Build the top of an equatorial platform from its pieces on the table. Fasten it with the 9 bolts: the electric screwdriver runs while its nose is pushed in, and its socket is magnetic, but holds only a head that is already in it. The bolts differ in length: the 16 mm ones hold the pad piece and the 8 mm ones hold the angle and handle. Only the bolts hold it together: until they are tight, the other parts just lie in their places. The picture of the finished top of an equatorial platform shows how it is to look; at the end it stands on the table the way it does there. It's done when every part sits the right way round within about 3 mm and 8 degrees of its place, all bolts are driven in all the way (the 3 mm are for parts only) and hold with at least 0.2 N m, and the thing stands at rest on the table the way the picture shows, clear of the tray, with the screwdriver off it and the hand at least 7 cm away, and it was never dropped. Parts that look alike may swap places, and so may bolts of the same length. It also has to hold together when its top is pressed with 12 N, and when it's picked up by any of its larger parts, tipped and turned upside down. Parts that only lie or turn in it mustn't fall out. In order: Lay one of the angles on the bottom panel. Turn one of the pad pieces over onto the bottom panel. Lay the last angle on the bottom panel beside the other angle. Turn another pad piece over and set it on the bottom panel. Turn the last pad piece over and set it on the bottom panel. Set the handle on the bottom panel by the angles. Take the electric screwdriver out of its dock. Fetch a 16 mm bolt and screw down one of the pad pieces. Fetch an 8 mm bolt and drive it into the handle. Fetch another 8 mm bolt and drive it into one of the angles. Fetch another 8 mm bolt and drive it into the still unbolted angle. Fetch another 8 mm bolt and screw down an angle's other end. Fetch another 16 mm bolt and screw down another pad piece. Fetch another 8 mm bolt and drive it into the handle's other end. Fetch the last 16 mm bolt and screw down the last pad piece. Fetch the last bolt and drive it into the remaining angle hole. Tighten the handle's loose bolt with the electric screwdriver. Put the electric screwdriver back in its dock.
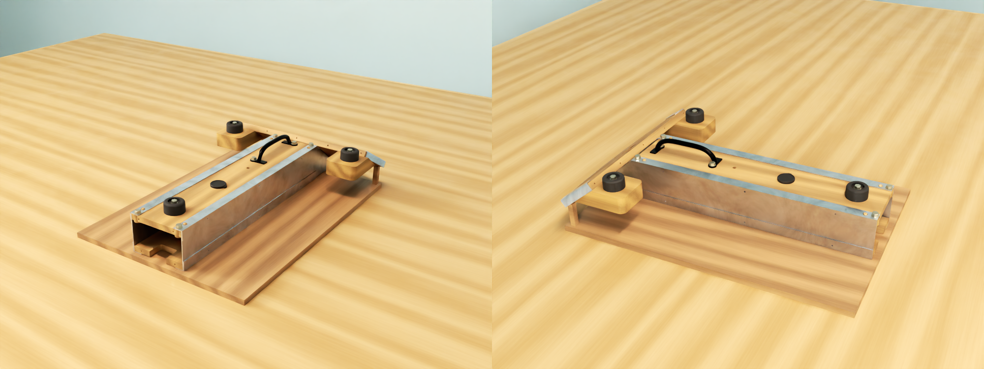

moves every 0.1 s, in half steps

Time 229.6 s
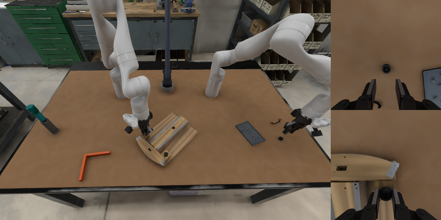C549 R472673359502600501427501569021e448532403 L664670360496600504403497477033e604552378

L498518498
L498512500
hold
hold
hold
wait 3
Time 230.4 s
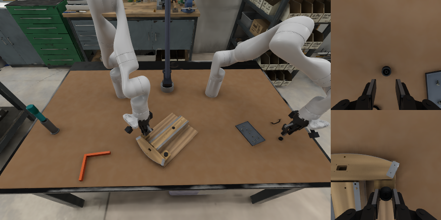C549 R472672359502600501427501569021e448532403 L664673359497600504403498477033e604553377

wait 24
R500504498
R498508498500500498500
R498512498
R498510500
R500506500
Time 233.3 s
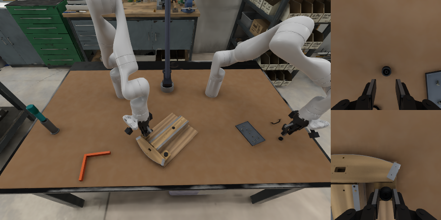C549 R472674359503600501427501569021e448532401 L664673359497600504403498477033e604553378

R500502500
hold
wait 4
R500500500500500500514
hold
R500500500500500500508
